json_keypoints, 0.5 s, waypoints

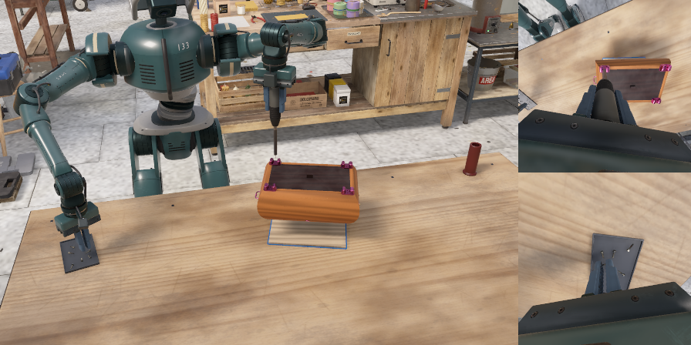R 551 -293 45, 0 0 -100, 55 -84 0, 7. L 461 292 378, 0 0 -100, 54 84 0, 32. Base. Camera 1783 12 994, -84 15 -53, 19 98 -3
{"right": {"points": [551.8, -292.1, 165.2, 543.8, -281.3, 45.2, 558.6, -303.9, 45.2]}, "left": {"points": [461.1, 292.5, 498.1, 475.3, 314.3, 378.1, 447.4, 270.5, 378.1]}, "base": [0.0, 0.0, 0.000]}

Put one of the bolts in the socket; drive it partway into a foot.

{"right": {"points": [551.4, -293.3, 165.3, 543.3, -280.7, 45.4, 558.9, -304.6, 45.2]}, "left": {"points": [458.3, 291.2, 488.0, 463.1, 300.3, 368.0, 452.2, 283.5, 368.0]}, "base": [0.1, -0.5, 0.000]}
